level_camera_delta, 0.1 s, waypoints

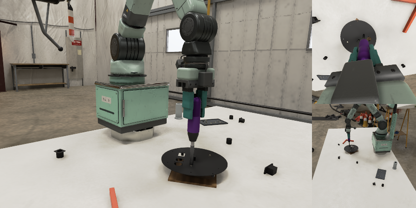R 107 140 605, 0 100 -1, -84 -1 -55, 34. Camera 1091, 0 19 98, 100 -2 0

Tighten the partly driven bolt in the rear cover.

R500505500500500500490
